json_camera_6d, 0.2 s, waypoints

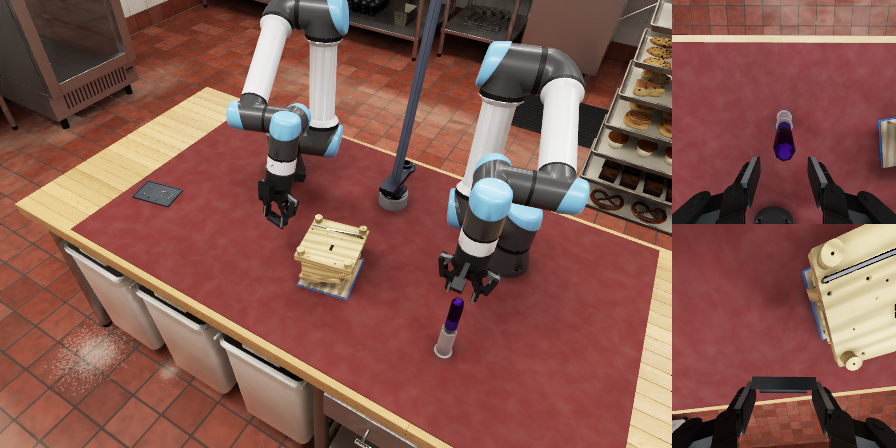R -169 -25 1368, -16 80 57, 76 47 -45, 58. L 289 149 1114, -2 72 69, -86 -37 36, 50. Camera 1143, 2 -72 -70
{"right": {"position": [-0.169, -0.025, 1.368], "rotation": [0.635, -0.359, 0.684, 0.756, 0.473, -0.453], "gripper": 0.058}, "left": {"position": [0.289, 0.149, 1.114], "rotation": [-0.515, 0.586, -0.626, -0.857, -0.367, 0.361], "gripper": 0.050}}

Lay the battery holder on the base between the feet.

{"right": {"position": [-0.029, -0.016, 1.377], "rotation": [0.254, 0.093, 0.963, 0.916, 0.297, -0.270], "gripper": 0.046}, "left": {"position": [0.289, 0.149, 1.114], "rotation": [-0.515, 0.585, -0.626, -0.857, -0.368, 0.361], "gripper": 0.050}}
